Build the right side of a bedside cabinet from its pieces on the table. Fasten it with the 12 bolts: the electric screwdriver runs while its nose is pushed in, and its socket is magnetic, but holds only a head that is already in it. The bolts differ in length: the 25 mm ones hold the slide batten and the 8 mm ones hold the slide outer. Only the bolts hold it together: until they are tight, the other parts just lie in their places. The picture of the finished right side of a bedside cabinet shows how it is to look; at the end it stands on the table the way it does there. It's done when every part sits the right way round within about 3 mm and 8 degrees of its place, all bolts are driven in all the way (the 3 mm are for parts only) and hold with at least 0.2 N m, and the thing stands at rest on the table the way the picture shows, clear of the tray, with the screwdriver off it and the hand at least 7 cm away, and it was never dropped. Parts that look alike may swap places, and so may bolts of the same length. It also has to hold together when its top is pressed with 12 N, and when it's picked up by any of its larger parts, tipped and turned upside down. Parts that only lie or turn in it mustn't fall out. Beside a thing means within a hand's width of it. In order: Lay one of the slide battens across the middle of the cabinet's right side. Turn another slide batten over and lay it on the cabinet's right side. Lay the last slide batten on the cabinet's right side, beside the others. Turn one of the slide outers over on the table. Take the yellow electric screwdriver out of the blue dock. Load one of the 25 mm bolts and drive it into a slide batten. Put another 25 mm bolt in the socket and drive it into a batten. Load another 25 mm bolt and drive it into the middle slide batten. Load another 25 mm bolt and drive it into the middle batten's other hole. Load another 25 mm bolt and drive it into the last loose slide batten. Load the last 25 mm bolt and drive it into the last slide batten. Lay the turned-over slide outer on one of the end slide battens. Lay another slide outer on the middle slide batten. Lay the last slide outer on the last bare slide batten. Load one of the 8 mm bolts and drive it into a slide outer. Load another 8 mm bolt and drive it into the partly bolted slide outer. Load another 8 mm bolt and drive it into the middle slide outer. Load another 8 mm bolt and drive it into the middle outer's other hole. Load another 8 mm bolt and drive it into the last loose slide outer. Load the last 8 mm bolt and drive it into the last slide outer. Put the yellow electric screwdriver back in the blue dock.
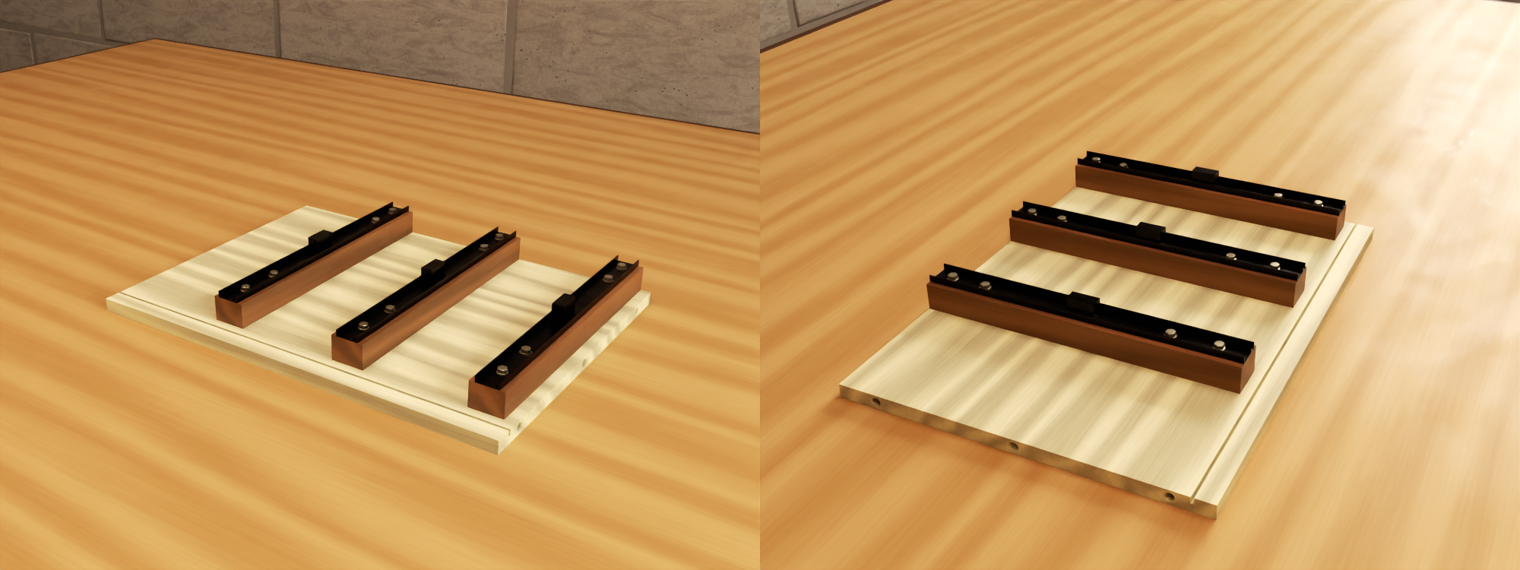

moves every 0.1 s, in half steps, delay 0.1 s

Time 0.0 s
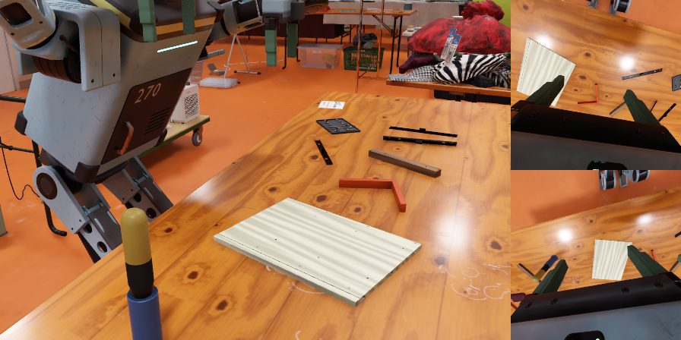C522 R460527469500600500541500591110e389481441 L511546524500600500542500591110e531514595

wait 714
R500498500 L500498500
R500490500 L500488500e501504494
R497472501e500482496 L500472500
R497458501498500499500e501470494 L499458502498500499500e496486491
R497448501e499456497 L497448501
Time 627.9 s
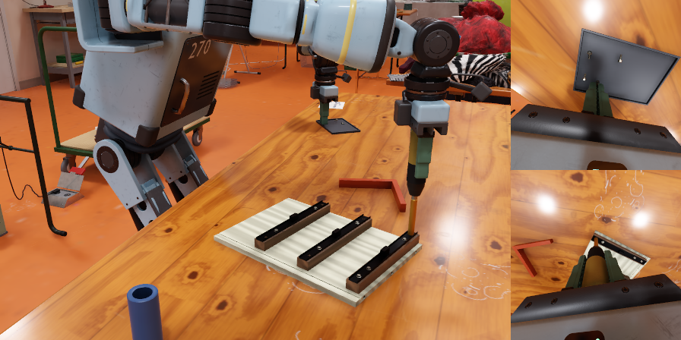C522 R565582447501600500495500400032e489516456 L552618645500600499524499403002e522522703

R500524500
hold
hold
hold
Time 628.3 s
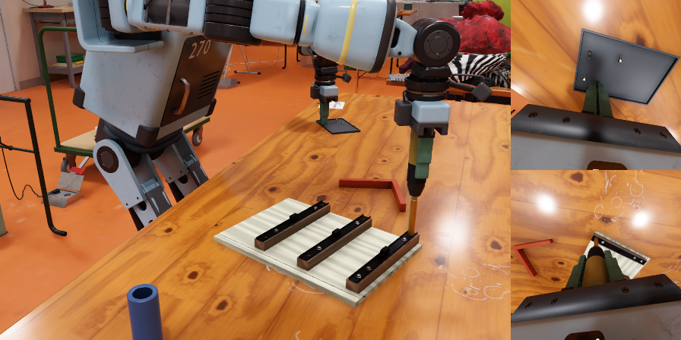C522 R565582447501600500495500400032e489516456 L552618645500600499524499403002e522522703

R498524499
hold
hold
hold
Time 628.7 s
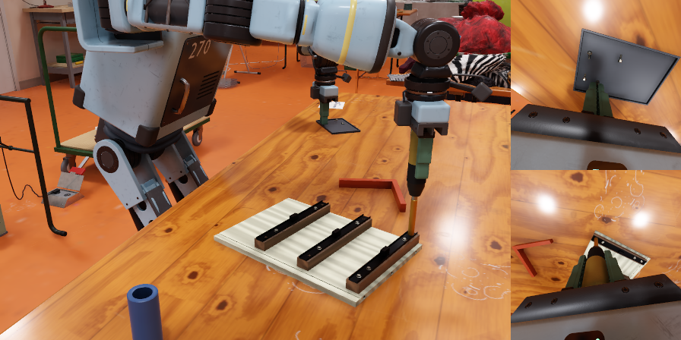C522 R565582447501600500495500400032e489517456 L552618645500600499524499403002e522522703

hold
hold
R498526499
hold
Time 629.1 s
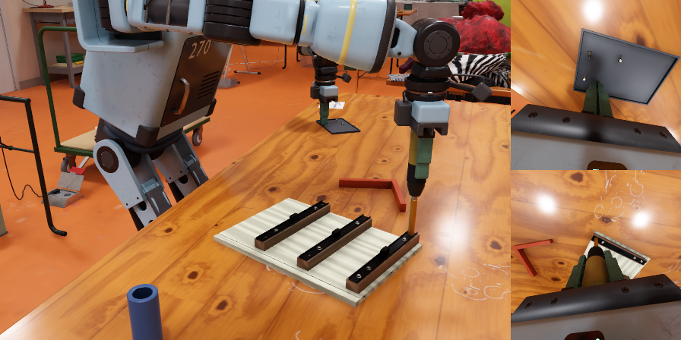C522 R565582447501600500495500400032e489517456 L552618645500600499524499403002e522522703

hold
hold
hold
hold
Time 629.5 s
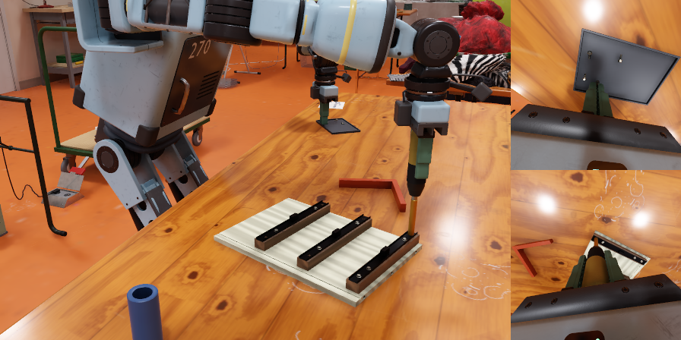C522 R565582447501600500495500400032e489517456 L552618645500600499524499403002e522522703

hold
hold
hold
hold
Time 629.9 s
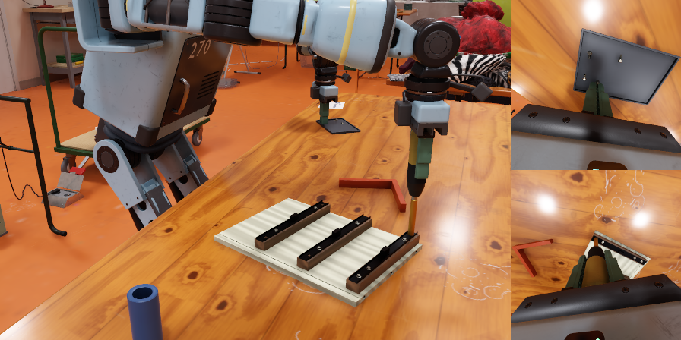C522 R565582447501600500495500400032e489517456 L552618645500600499524499403002e522522703

hold
hold
hold
hold
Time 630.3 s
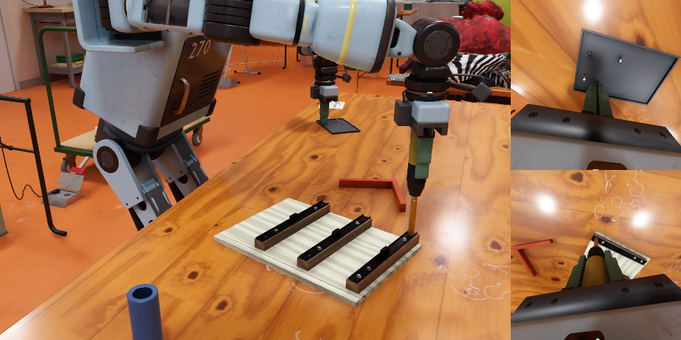C522 R565582447501600500495500400032e489517456 L552618645500600499524499403002e522522703

hold
hold
hold
hold
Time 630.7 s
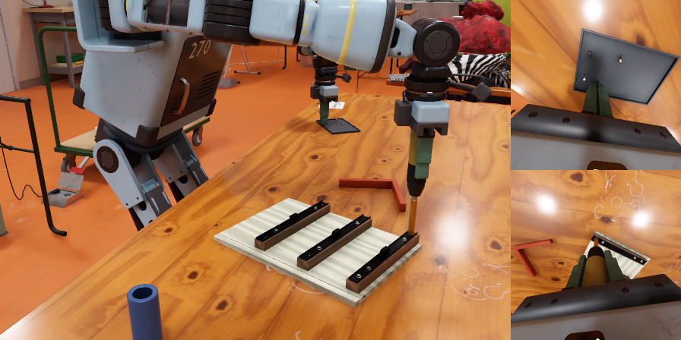C522 R565582447501600500495500400032e489517456 L552618645500600499524499403002e522522703

hold
hold
hold
R498520499 L501490498
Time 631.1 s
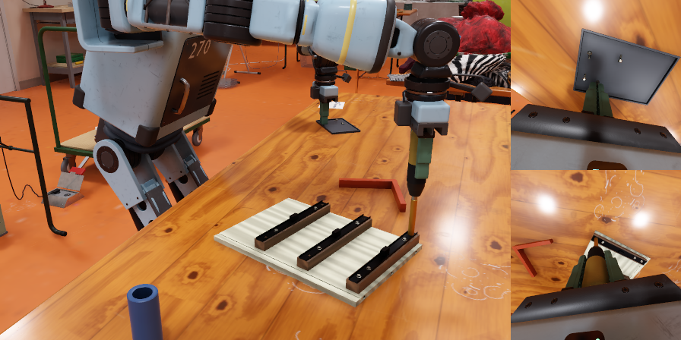C522 R565582447501600500495500400032e489517456 L552618645500600499524499403002e522522703

R498510499 L501474498
R498500499 L506462487500506500500
R500494500 L511460470497516498500
R496496495505500496500 L517468445492532498500
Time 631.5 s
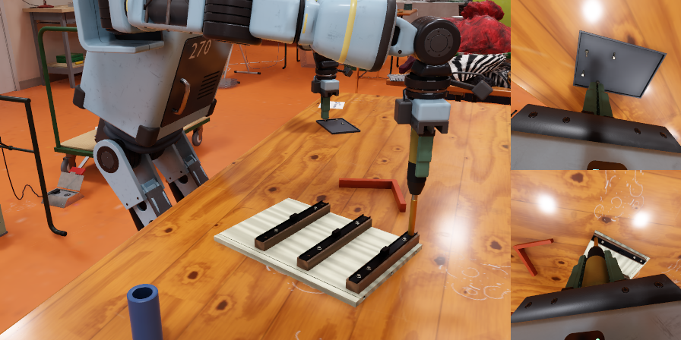C522 R565581447501600500495500400032e488516456 L553612643500600499521499402002e522519704

R490498489511500490500 L524478418488546497500
R484500481518500485500 L529486401486554496500
R477504477523500481500 L529490394484556495500
R474508473526500476500 L530490392485556493500
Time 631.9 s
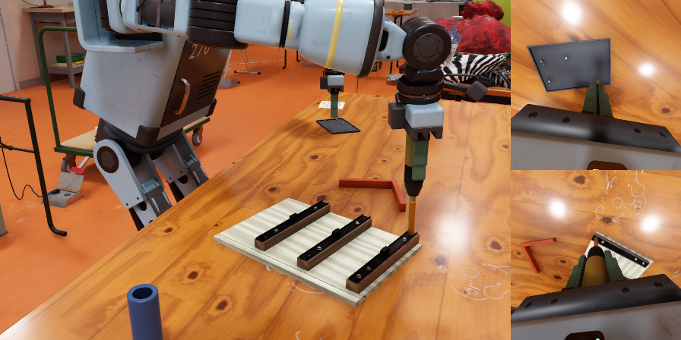C522 R561582443512598512496513401032e479518448 L559607622501599488480488403002e528535697

R475510476526500476500 L532488398485556491500
R480506479521500480500 L530488408485552491500
R486498485515500486500 L524490421486544492500
R494480491510500492500 L517494440491532492500
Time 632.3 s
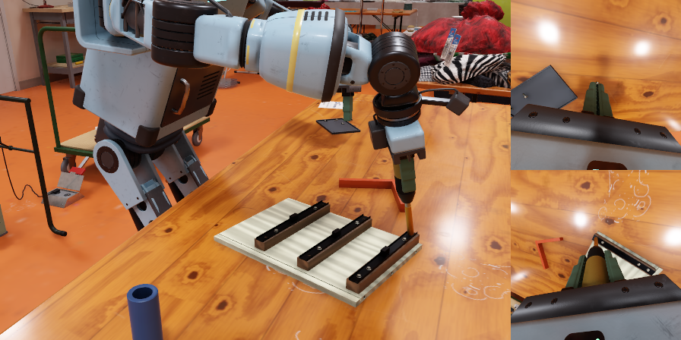C522 R557583438526593527499528404032e469522442 L565604604500598478447481417002e534546688

R497460498 L511496458494524494500
R504452516503496499500 L510498460494522494500
R514458543507488497500 L513498452492526493500
R522470572509480496500 L520496435489534491500e526516457
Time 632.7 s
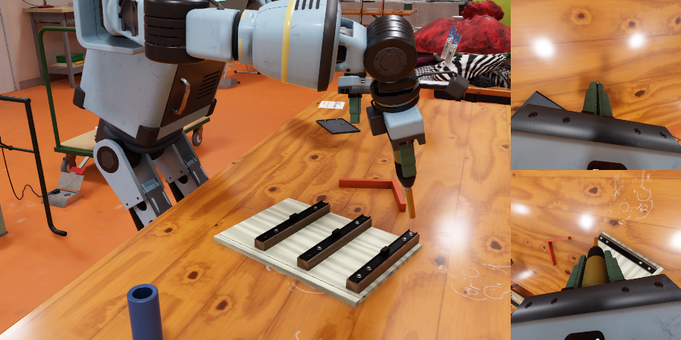C522 R558574442528590533504533406032e468520441 L568603591500596472429480433002e539553678

R527480591512476496500 L528490419485544486500
R530486605515474495500 L530486404484550481500
R528488604515474495500e536502522 L531486395485552479500
R527486603513474494500 L532486393485552479500
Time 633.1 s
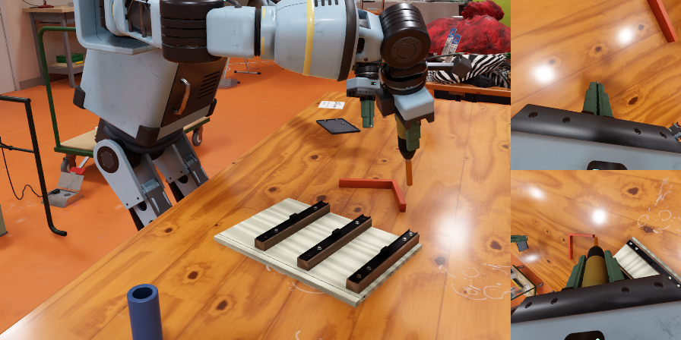C522 R563571460524586545520541411032e472520444 L574601574500593463410483460002e544556669

R528484601513474494500 L530486397485550479500
R530486602514474497500 L523488411485544479500
R531484600514476497500 L515492432487534483500
R529484599513474494500 L511496455490524489500
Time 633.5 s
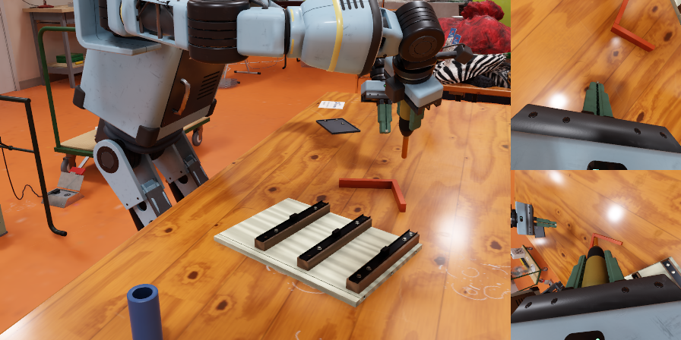C522 R570568482517580557538548421032e482521450 L580598553498588453400496495002e551559651

R526486600514474492500 L508496475494514494500
R525488597513476494500 L504498489498508496500
R527488594512476496500
R522498583509480496500
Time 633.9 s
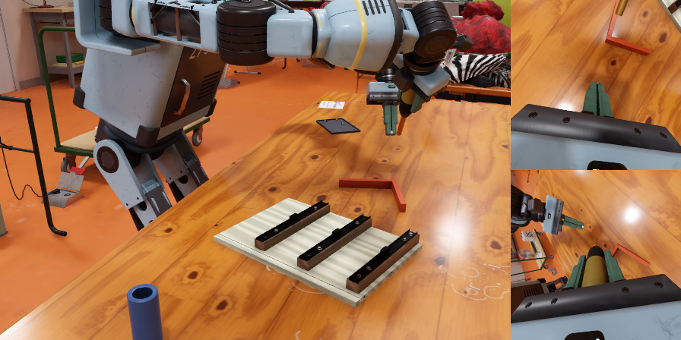C522 R577565506507573568556554437032e496524465 L581598548497587450400500506002e552559646

R516514570507488497500
R509520547
R503516530503498499500
R501510514
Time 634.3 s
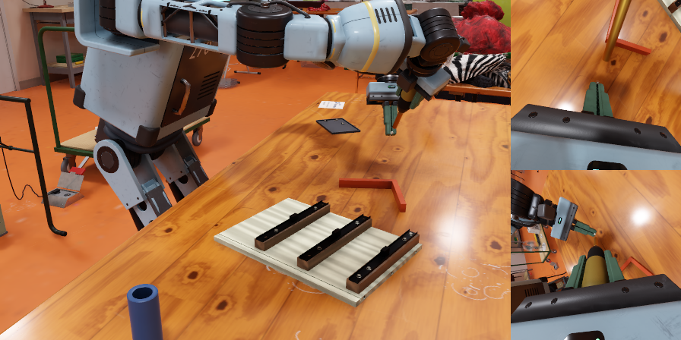C522 R579568518504571571560555442032e500527471 L581598548497587450400500505002e552559646

hold
hold
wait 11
R501504510
R504512521
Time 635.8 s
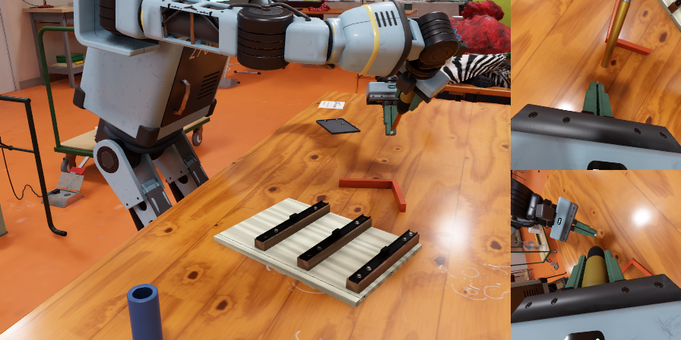C522 R579569519504570571560555442032e500527472 L581598548497587450400500505002e552559646

R505516526
R504512521
R501510514
R499508509 L500498500
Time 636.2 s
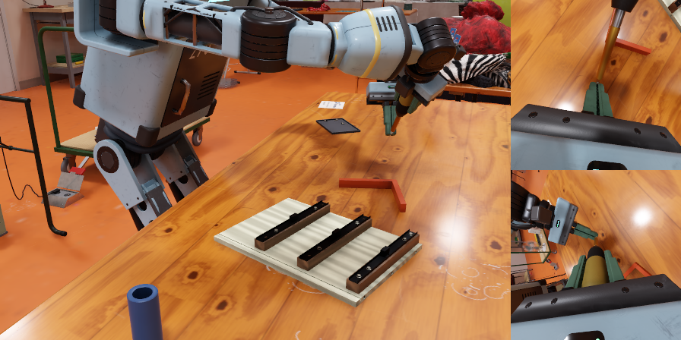C522 R580572523504570571560555442032e501529474 L581598548497587450400500505002e552559646

R501502505
R502498504
hold
R503502499
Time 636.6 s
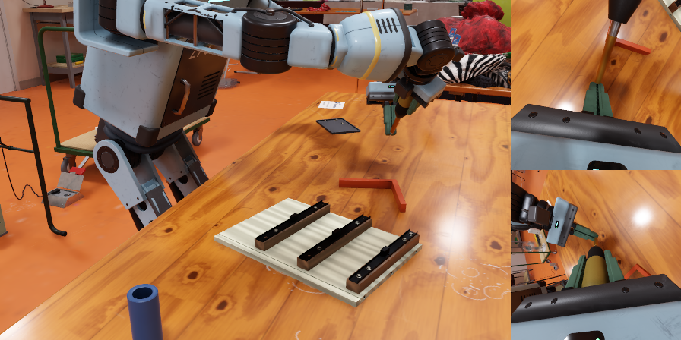C522 R580573525504570571560555442032e502529475 L581598549497587451400500505002e552559646

R502504497
R499504497
R496502500
R493500500
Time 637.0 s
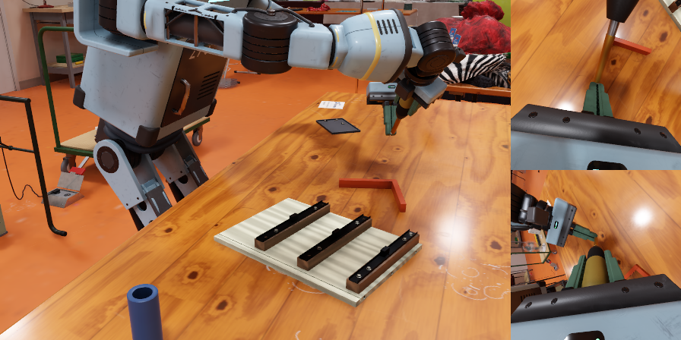C522 R581573524504570571560555442032e502530475 L581598549497587451400500505002e552559646

R495500501
R497498505
R499496506
R501496505501500503500
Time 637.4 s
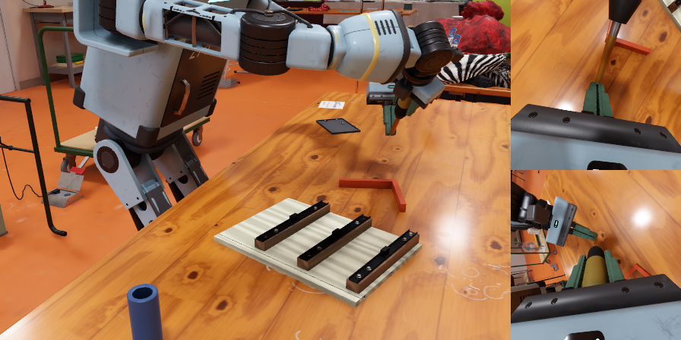C522 R580573524505570571560555442032e501530474 L581598549497587451400500505002e552559646

R501498503503508511500
R501502503502518520500
R501502503502528527500
R500502504503532534500
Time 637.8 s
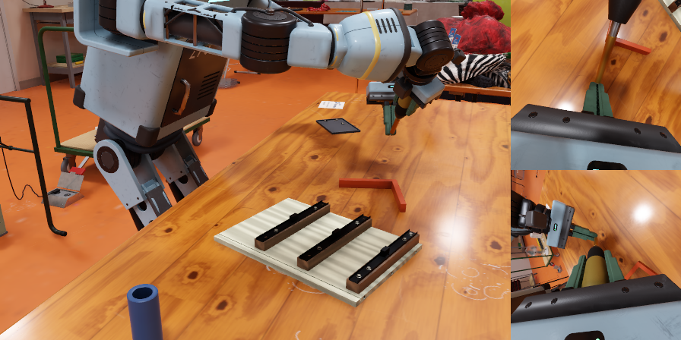C522 R580573525504571571552559438032e502529475 L581598549497587451400500505002e552559646

R498500503502536536500
R498500503502536536500
R499500502503536537500e503488502
R501500503503536537500
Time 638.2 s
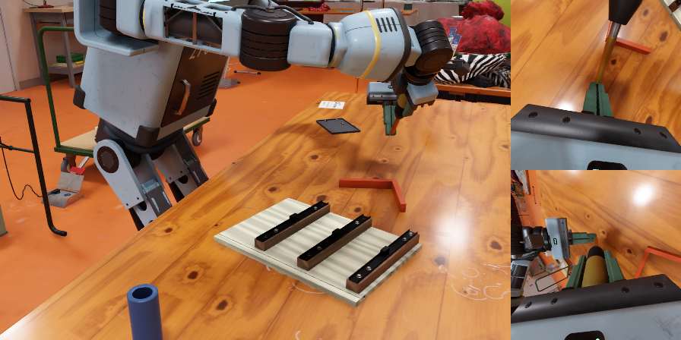C522 R580573525505571570518569429032e501528474 L581598549497587451400500505002e552559646

R501498503502534536500
R500500504502534536500
R500500504502536536500
R498500503503536534500
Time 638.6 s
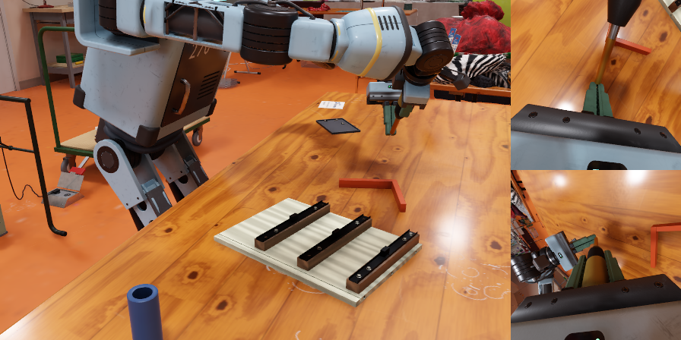C522 R580574525504571570480569431032e502526475 L581598549497587451400500505001e552559646

R498500503503536534500
R499500502503534534500
R500500504503528530500
R500500504502520520500
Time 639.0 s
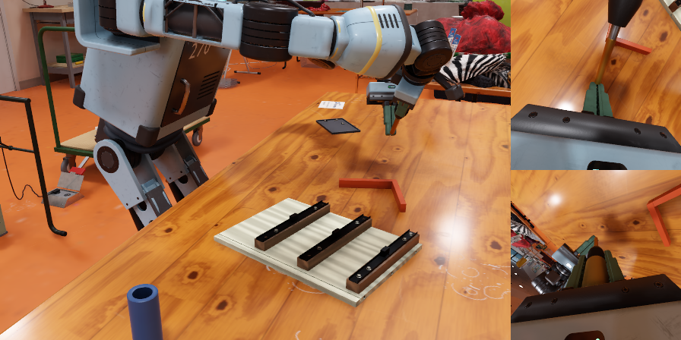C522 R580574525505572570445560442032e502525474 L581598549497587451400500505001e552559646

R498500503501510510500
hold
hold
hold
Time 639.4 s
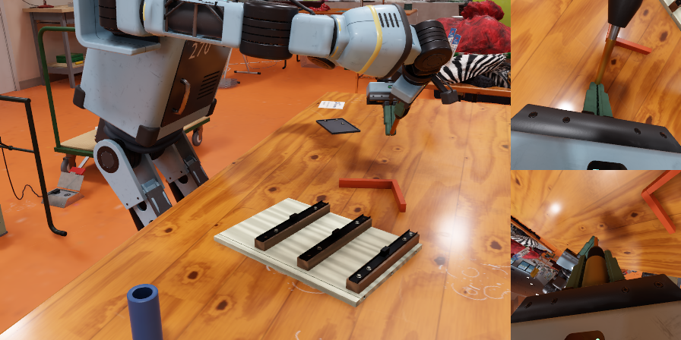C522 R580574525505572569435555448032e502524474 L581598549497587451400500505001e552559646

hold
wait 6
L499500497500500500514
L499500497500500500513
hold
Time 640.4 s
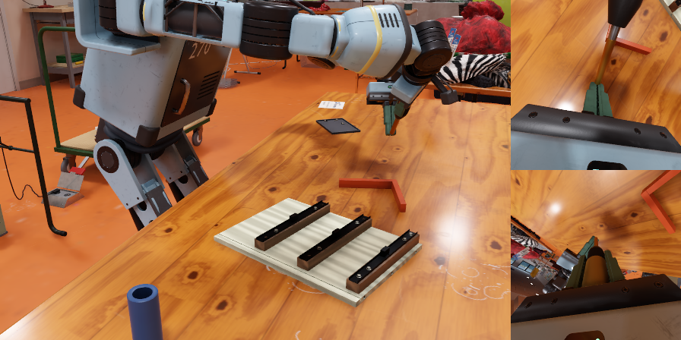C522 R580574525504572569434555448032e502524474 L581598549497587451400500505006e552559646

hold
hold
hold
hold
hold
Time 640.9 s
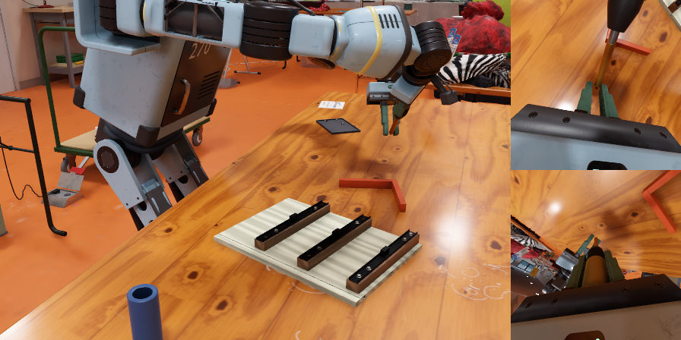C522 R580574525504572570435555448032e502525474 L581598548497587451400500505014e552559646

hold
hold
hold
hold
R500498500
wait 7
R500498500
R499496497 L501496503
R498486487 L501488514
R496478476 L500480528500502500494
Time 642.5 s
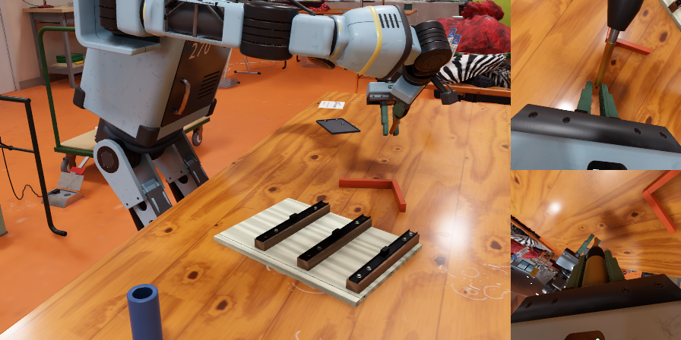C522 R580574525504572570435555448032e502524474 L581597549497587451400500505014e552558647

R487480464497496498500 L497482543502508497500
R476486451490492497500 L496490561507516492500
R459492433485490493500 L491502581510528487500
R447496421482486491500 L485512594513536487500
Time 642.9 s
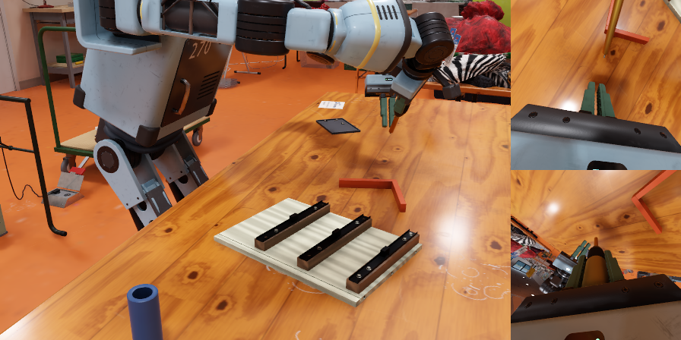C522 R577570518503574567437554444032e499522469 L581594558497588453401503511006e552556654

R440498414479484492500 L483518602517540484500
R439498412477484491500 L485516606517540484500
R437498408477484491500 L486518608517542484500
R437496408479482492500e439470449 L485518606515542486500
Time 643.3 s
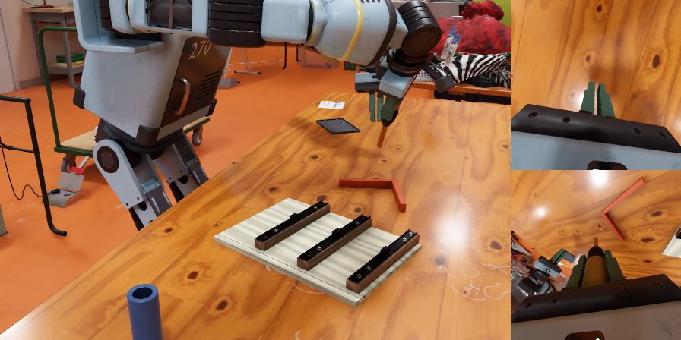C522 R565570499502584555448548429032e488517455 L578597580496593464409511540006e547550669

R438494409479482492500 L486518608517542487500
R437494411476482493500 L488520609516542489500
R437496411476482493500 L489522608515542490500
R437492411478482494500 L488520605517542491500
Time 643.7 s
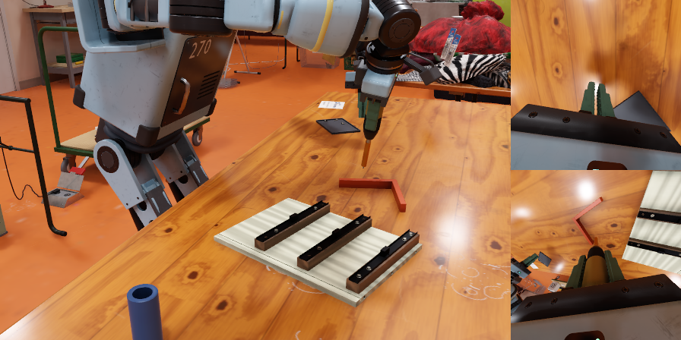C522 R551569480502592540461537416032e474511445 L575602603497597477428514568006e540542684

R435492410479482497500 L486518604519544493500
R434494409478480498500 L486516604518544494500
R432492408476480497500e433484476 L488516605516542493500
R433492410479482497500 L491516595516538493500
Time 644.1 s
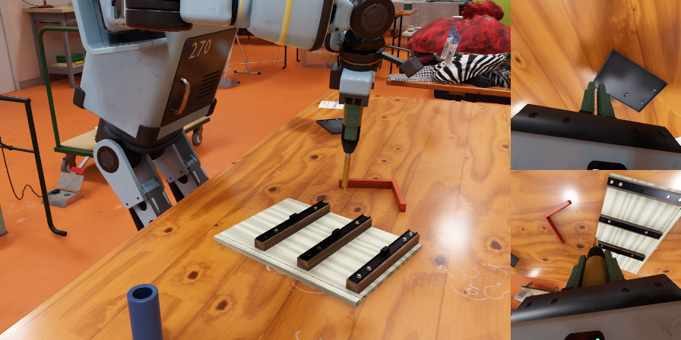C522 R537568460500597524475523406032e460509438 L572606626497599490454507589006e532533695

R434492409479482497500 L495528574512530496500
R438496409478480498500 L498538550508520498500
R450502421479484499500 L499534525505510499500
R462512440485488498500 L499526509
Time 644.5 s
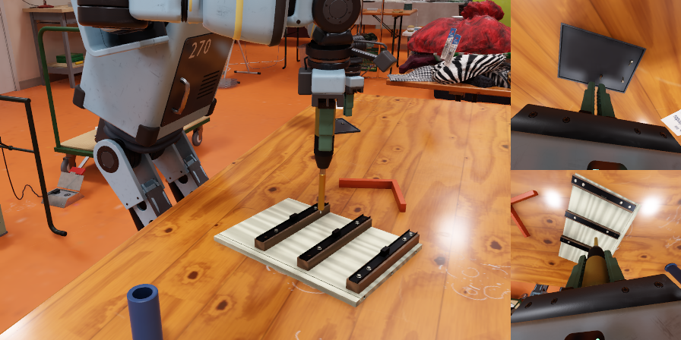C522 R522567440501600507489507401032e445507434 L571611643499600499476501597006e527527699

R480520464491492499500 L499514502500500500500
R492522486 L500504500
R499514497
hold
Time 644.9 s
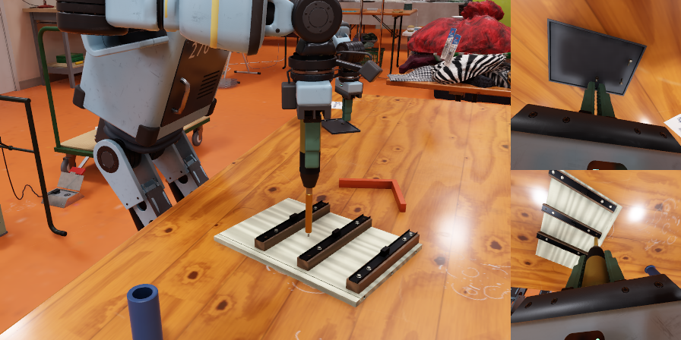C522 R517571431501600500495500400032e440509433 L571615644500600500477500597006e527528699

hold
hold
hold
hold
hold
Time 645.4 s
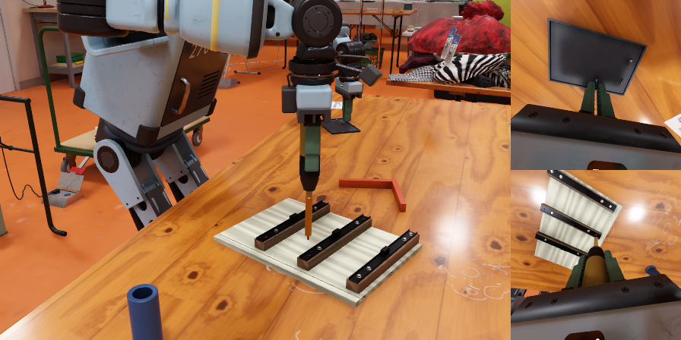C522 R517572431501600500495500400032e440509433 L571615644500600500477500597006e527528699

hold
hold
hold
hold
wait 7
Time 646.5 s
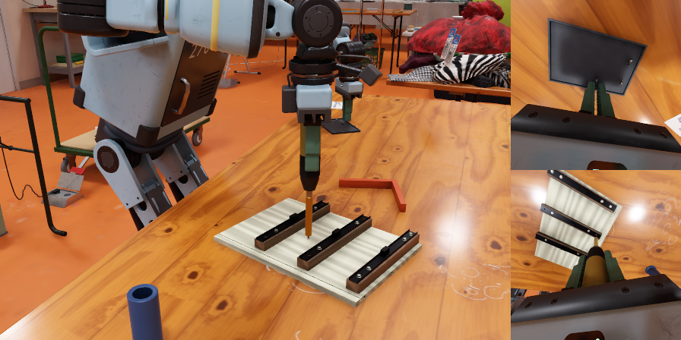C522 R517572431501600500495500400032e440509433 L571615644500600500477500597006e527528699

hold
hold
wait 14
L500502500
L498504499500502500500
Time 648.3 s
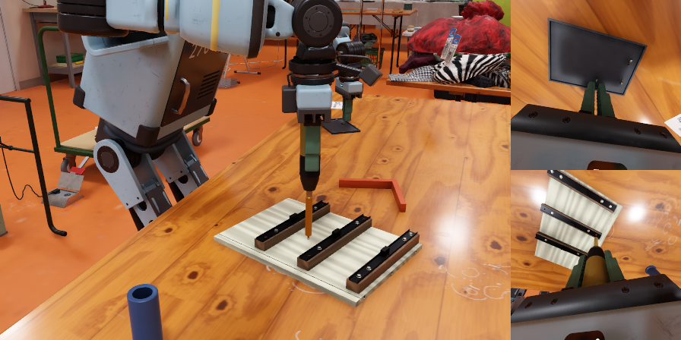C522 R517572431501600500495500400032e440509433 L571615644500600500477500597006e527528699

L497506498
L497508498
L498508499
L500508500
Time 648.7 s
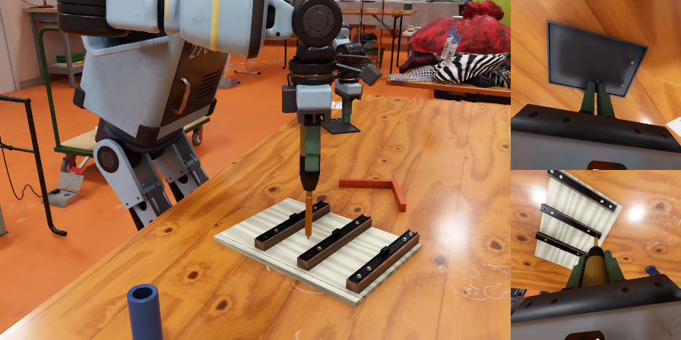C522 R517572431501600500495500400032e440509433 L570616643500600500478500598006e528529699

L500508500
L499506502
L499504502
hold
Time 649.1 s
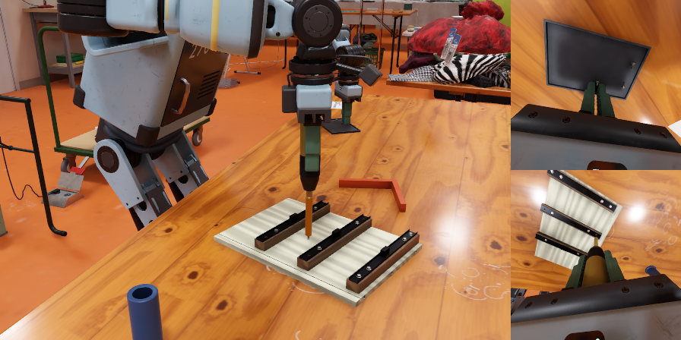C522 R517572431501600500495500400032e440509433 L570618643500600500478500598006e528530699

L498504499
hold
L500504500
L500500500
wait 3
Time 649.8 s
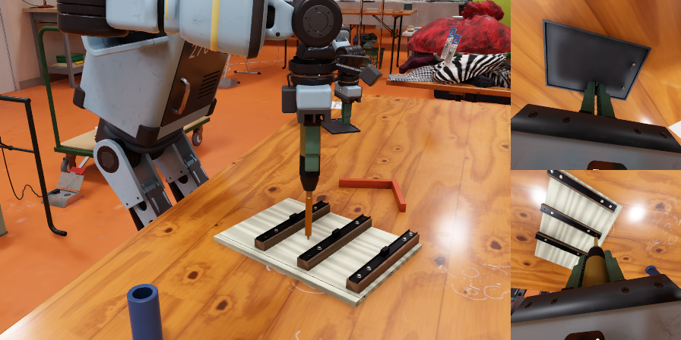C522 R517572431501600500495500400032e440509433 L570618643500600500478500598006e528530699

hold
hold
L500500500500500500494
hold
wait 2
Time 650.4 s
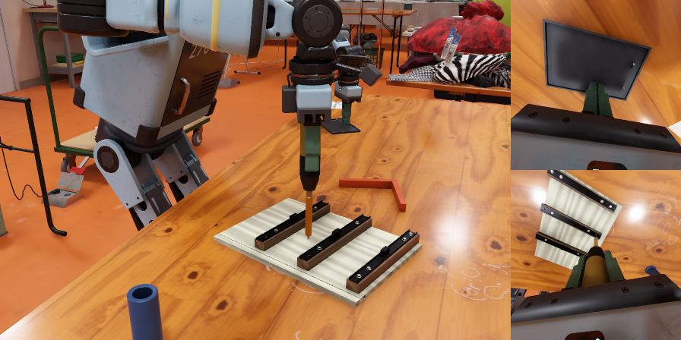C522 R517572431501600500495500400032e440509433 L570618643500600500478500598001e528530699

hold
hold
hold
hold
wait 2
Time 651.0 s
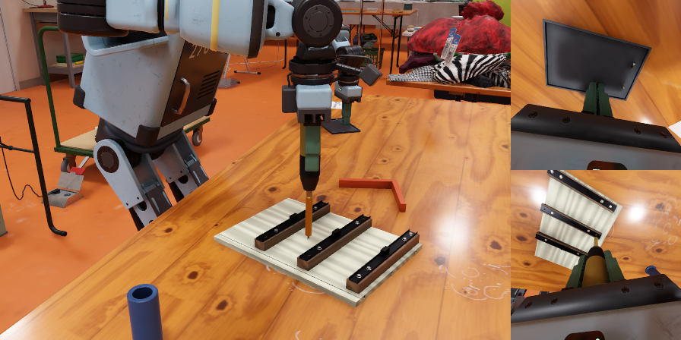C522 R517572431501600500495500400032e440509433 L570618643500600500478500598002e528530699

hold
hold
hold
hold
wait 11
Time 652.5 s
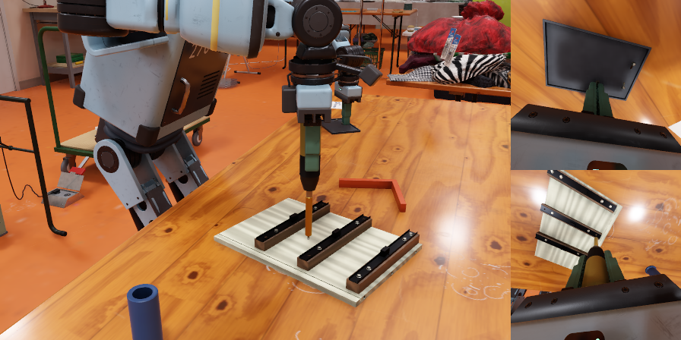C522 R517572431501600500495500400032e440509433 L570618643500600500478500598002e528530699

hold
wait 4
R500502500
R503512499
R503522499
